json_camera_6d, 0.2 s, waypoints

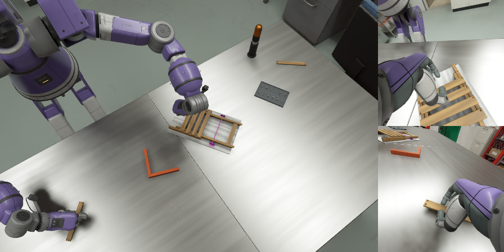R -444 351 1063, 9 12 99, 98 16 -10, 6, tips 17 32 106, 18 62 107, 6 44 65, -10 42 57. L -6 -66 1196, 28 29 92, 90 25 -35, 16, tips 17 -25 106, 17 -68 107, 7 -44 74, -10 -41 66. Base. Camera 1100, -3 -45 -89
{"right": {"position": [-0.444, 0.351, 1.063], "rotation": [0.168, -0.980, 0.108, 0.982, 0.157, -0.104], "gripper": 0.006, "thumb": [0.017, 0.032, 0.106], "index": [0.018, 0.062, 0.107], "middle": [0.006, 0.044, 0.065], "ring": [-0.010, 0.042, 0.057]}, "left": {"position": [-0.006, -0.066, 1.196], "rotation": [0.331, -0.924, 0.190, 0.901, 0.250, -0.353], "gripper": 0.016, "thumb": [0.017, -0.025, 0.106], "index": [0.017, -0.068, 0.107], "middle": [0.007, -0.044, 0.074], "ring": [-0.010, -0.041, 0.066]}, "base": [0.000, 0.000, 0.000]}

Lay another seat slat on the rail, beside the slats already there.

{"right": {"position": [-0.435, 0.323, 1.011], "rotation": [0.252, -0.968, 0.017, 0.964, 0.249, -0.090], "gripper": 0.000, "thumb": [0.018, 0.041, 0.102], "index": [0.019, 0.053, 0.103], "middle": [0.006, 0.045, 0.064], "ring": [-0.010, 0.043, 0.056]}, "left": {"position": [-0.040, -0.040, 1.148], "rotation": [0.510, -0.803, 0.309, 0.790, 0.295, -0.537], "gripper": 0.016, "thumb": [0.017, -0.024, 0.106], "index": [0.017, -0.068, 0.107], "middle": [0.007, -0.044, 0.074], "ring": [-0.010, -0.041, 0.066]}, "base": [0.000, 0.000, 0.000]}
